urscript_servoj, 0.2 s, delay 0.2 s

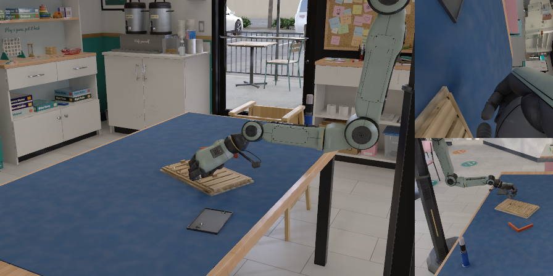R joints 26 0 92 16 -38 -77, 601 -228 46, 34 -60 -73, 87 48 1, 0, tips 22 43 128, 24 70 131, 8 52 90, -13 48 79. Torso joints 705. Base. Camera 757 1294 637, -12 -95 -28, -99 12 -1
servoj([0.4451, -0.0020, 1.6002, 0.2866, -0.6665, -1.3481])
rq_move(255)
set_thumb([0.022, 0.043, 0.128])
set_index([0.024, 0.070, 0.131])
set_middle([0.008, 0.052, 0.090])
set_ring([-0.013, 0.048, 0.079])
set_torso([0.705])
set_base([0.000, 0.000, 0.0000])

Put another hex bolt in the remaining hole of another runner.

servoj([0.3385, 0.0472, 1.6176, -0.0075, -0.8414, -0.7740])
set_index([0.024, 0.069, 0.131])
